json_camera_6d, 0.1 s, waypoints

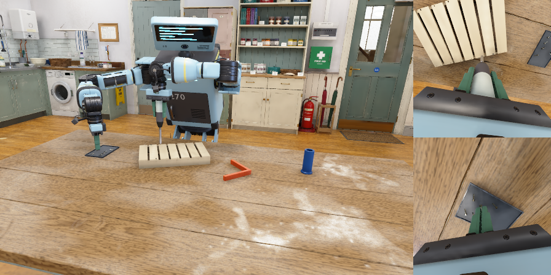R -524 45 1319, -2 95 31, -48 -28 83, 2. L -223 -109 1302, -3 95 32, -97 -10 21, 35. Base. Camera 491, 2 -95 -31
{"right": {"position": [-0.524, 0.045, 1.319], "rotation": [-0.877, 0.130, -0.462, -0.480, -0.278, 0.832], "gripper": 0.002}, "left": {"position": [-0.223, -0.109, 1.302], "rotation": [-0.231, 0.301, -0.925, -0.973, -0.099, 0.210], "gripper": 0.035}, "base": [0.000, 0.000, 0.000]}

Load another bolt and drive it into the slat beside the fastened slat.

{"right": {"position": [-0.512, 0.022, 1.313], "rotation": [-0.923, 0.101, -0.373, -0.385, -0.290, 0.876], "gripper": 0.000}, "left": {"position": [-0.223, -0.106, 1.303], "rotation": [-0.232, 0.302, -0.925, -0.972, -0.102, 0.210], "gripper": 0.025}, "base": [0.000, 0.000, -0.001]}
